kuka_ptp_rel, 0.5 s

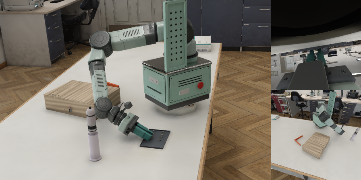R joints -57 93 50 97 -17 51 61, -194 285 21, -67 -57 -47, 65 -76 0, 13. Camera -1368 1002 772, 81 -46 -37, -51 -86 -5

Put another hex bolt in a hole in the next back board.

PTP_REL {A1 0.10, A2 -0.19, A3 0.04, A4 0.22, A5 0.06, A6 0.00, A7 0.05}
GRIP(0.2)
